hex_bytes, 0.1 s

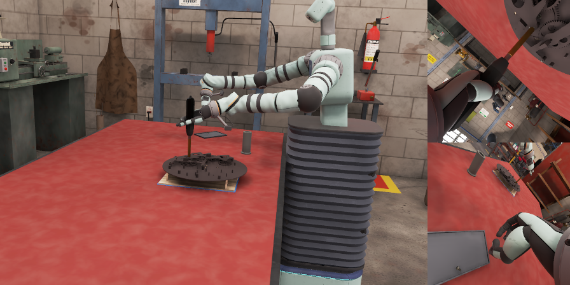R -21 408 2085, 0 100 0, -17 0 -99, 1, tips 15 29 90, 16 49 92, 6 36 62. L -97 303 1445, -63 17 -76, 72 -24 -65, 0, tips 20 -59 96, 17 -61 105, 4 -32 103. Base. Camera 501, 1 25 97, 100 -5 0

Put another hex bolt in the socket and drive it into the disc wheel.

800800800800800800FC68008008008008008008008008007FB7FA80E800800800FFF800800800800800800800800800800800800
